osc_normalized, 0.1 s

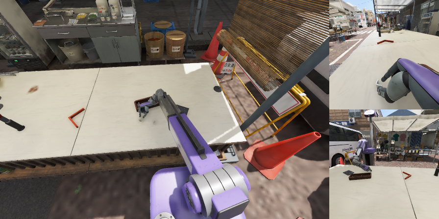R 593 295 806, -62 26 -74, 38 92 0, 1, tips 15 33 122, 16 62 122, 7 36 87, -8 32 78, -18 32 71. Base. Head -5 54. Camera 29 165 1653, 58 -5 -81, -9 -100 0

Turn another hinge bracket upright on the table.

[-0.011, 0.005, -0.021, 0.006, -0.007, 0.002, 0.98, 0.000, 0.000, 0.000, 0.000, 0.000, 0.000, 0.000, 0.000, 0.000, 0.000, 0.000, 0.000, 0.000, 0.000, 0.000, 0.000, 0.000, 0.000, 0.000, 0.000]
